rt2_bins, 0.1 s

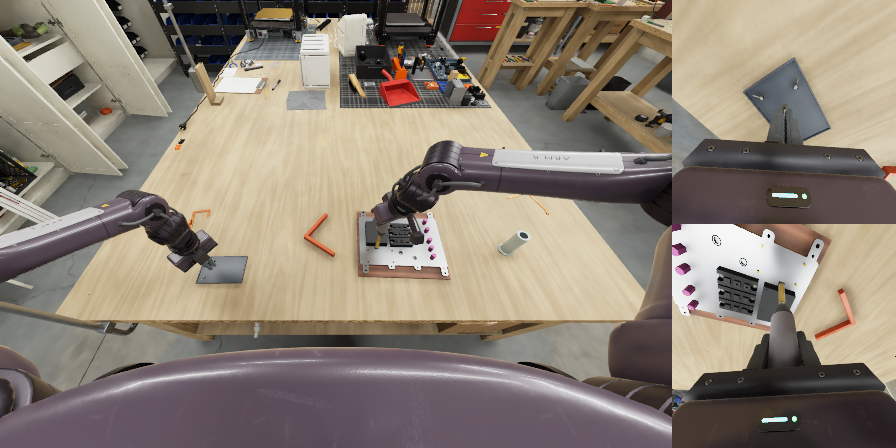R 513 -137 176, 35 14 -93, -38 92 0, 36. L 427 399 50, 0 -3 -100, 81 -59 2, 3. Base. Head 0 55. Camera 127 1 708, 57 0 -82, 0 -100 0

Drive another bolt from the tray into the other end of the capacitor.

0 128 128 127 128 128 128 255 132 115 131 122 125 98 255 128 128 128 128 128
